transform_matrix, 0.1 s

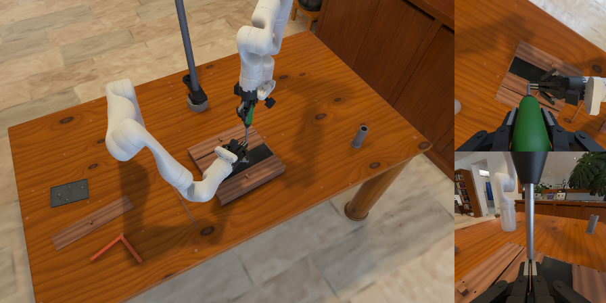R 405 30 888, -48 84 -25, 87 50 0, 2. L 391 47 1063, 2 -2 -100, 50 -86 2, 38. Camera 1078 -391 1966, -51 27 -82, 45 89 1
right matrix: -0.124 0.866 -0.485 0.405 0.217 0.500 0.838 0.030 0.968 -0.001 -0.250 0.888; gripper: 0.002
left matrix: 0.864 0.503 0.015 0.391 0.503 -0.864 -0.018 0.047 0.004 0.023 -1.000 1.063; gripper: 0.038

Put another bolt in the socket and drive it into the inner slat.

right matrix: -0.122 0.866 -0.485 0.405 0.214 0.500 0.839 0.030 0.969 -0.001 -0.246 0.889; gripper: 0.000
left matrix: 0.866 0.500 0.015 0.392 0.501 -0.865 -0.021 0.047 0.003 0.026 -1.000 1.062; gripper: 0.000
